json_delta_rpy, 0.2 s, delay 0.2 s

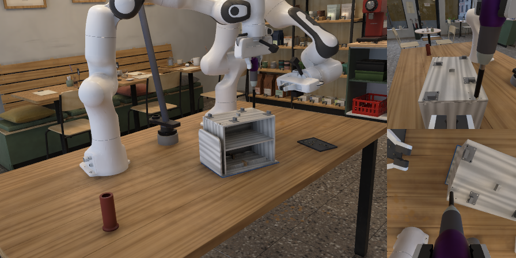R 417 132 1137, 0 0 -100, 1 -100 0, 36. L 505 210 1038, -34 -93 -16, -94 34 0, 10. Camera 1325 -1063 1343, -70 65 -30, 69 72 -6

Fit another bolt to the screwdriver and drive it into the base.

{"right": {"position": {"x": 0.5, "y": -0.3, "z": -2.5}, "grip": 0.33}, "left": {"position": {"x": 0.0, "y": 0.1, "z": 0.0}}}
